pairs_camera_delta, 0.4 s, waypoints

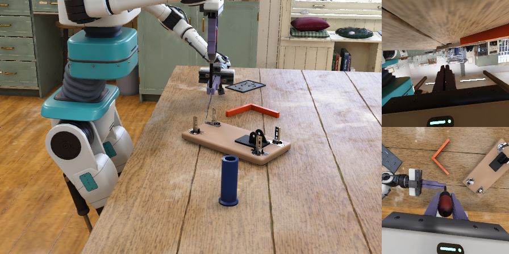R 73 -262 1724, -2 93 37, -18 36 -91, 33. L 70 -128 1788, -18 43 -88, 98 8 -17, 3. Base. Camera 619, 1 -93 -36

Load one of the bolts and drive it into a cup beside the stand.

R: position x=+0 y=+0 z=+0 rotation rx=-0.2 ry=+0.1 rz=-0.1 grip=-33 | L: position x=+0 y=-1 z=+0 rotation rx=+0.0 ry=+0.1 rz=+0.0 grip=+13 | base forward=+0 left=+0 turn_left=+0.0
